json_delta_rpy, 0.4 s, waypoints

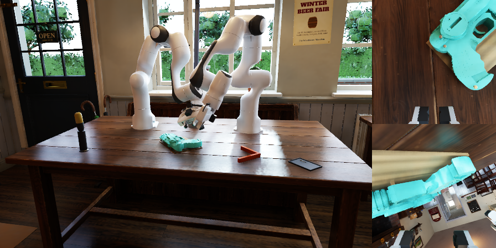R 338 31 103, 85 -11 -51, 34 87 37, 43. L 493 113 143, 12 -44 -89, -98 8 -17, 11. Camera 1712 312 474, -94 -21 -25, -21 98 -2

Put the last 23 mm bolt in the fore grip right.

{"right": {"position": {"x": -0.1, "y": 0.2, "z": 0.1}, "rotation": {"roll": 0.0, "pitch": 0.1, "yaw": 0.0}}, "left": {"position": {"x": 14.0, "y": 152.5, "z": 24.9}, "rotation": {"roll": 23.7, "pitch": -11.1, "yaw": -9.4}}}
